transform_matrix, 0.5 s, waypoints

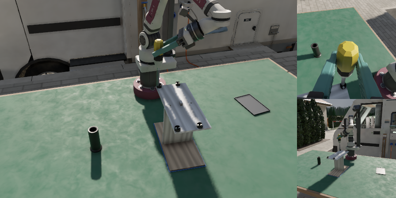R 268 -50 351, -34 -77 -53, -92 40 1, 33. Camera 1079 -308 745, -78 22 -58, 27 96 0
matrix: -0.210 -0.916 -0.341 0.268 -0.491 0.401 -0.773 -0.050 0.845 0.006 -0.534 0.351; gripper: 0.033

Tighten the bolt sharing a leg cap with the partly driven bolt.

matrix: -0.208 -0.916 -0.343 0.268 -0.484 0.401 -0.778 -0.050 0.850 0.004 -0.527 0.351; gripper: 0.000
